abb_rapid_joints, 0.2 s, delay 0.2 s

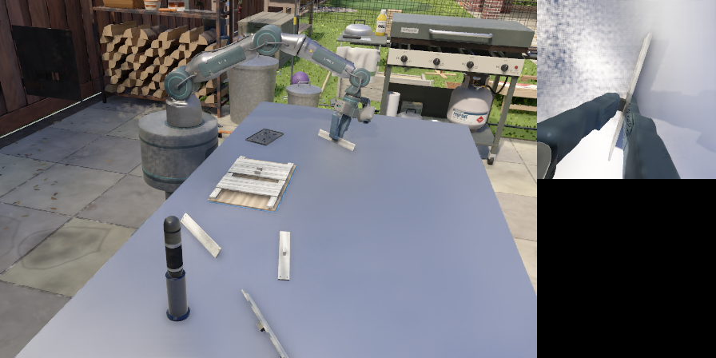R joints -4 55 58 -15 80 47, 693 -13 19, -21 -27 -94, 57 74 -35, 12. Torso joints 6. Base. Camera 833 -1678 668, -21 86 -45, 97 26 4
MoveAbsJ [-4.4,55.4,58.4,-15.1,80.3,46.5], vmax, fine, tool0;
g_MoveTo 12.5;
Set_torso [6.2];
Set_base [0.0,0.0,0.0];

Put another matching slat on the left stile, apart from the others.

MoveAbsJ [-6.4,61.2,49.3,-19.7,89.9,47.7], vmax, fine, tool0;
g_MoveTo 26.6;
Set_base [0.0,0.1,0.0];
